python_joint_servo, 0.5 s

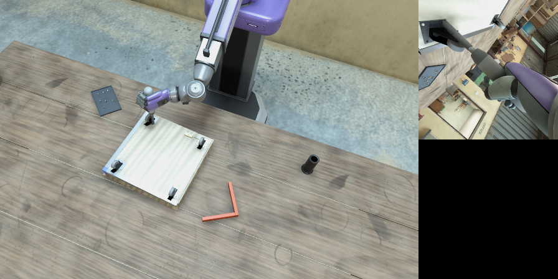R joints -2 69 73 -91 -65 14, 632 -195 186, -20 -98 -5, 97 -19 -16, 0, tips 35 66 101, 19 32 74, 6 29 74, -9 26 69, -20 27 71. Torso joints 690. Base. Camera 1275 283 1107, -51 -14 -85, -35 94 5
arm.servo_j([-0.039, 1.200, 0.073, -1.586, -1.139, 0.241])
arm.gripper.move(0.000)
arm.move_thumb(0.035, 0.066, 0.101)
arm.move_index(0.019, 0.032, 0.074)
arm.move_middle(0.006, 0.029, 0.074)
arm.move_ring(-0.009, 0.026, 0.069)
arm.move_little(-0.020, 0.027, 0.071)
torso.move(0.690)
base.move(0.000, 0.000, 0.000)

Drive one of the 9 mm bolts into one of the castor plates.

arm.servo_j([-0.042, 1.191, 0.076, -1.595, -1.144, 0.247])
arm.move_thumb(0.034, 0.067, 0.101)
arm.move_index(0.019, 0.032, 0.073)
arm.move_middle(0.005, 0.029, 0.074)
arm.move_ring(-0.009, 0.029, 0.053)
arm.move_little(-0.017, 0.026, 0.051)
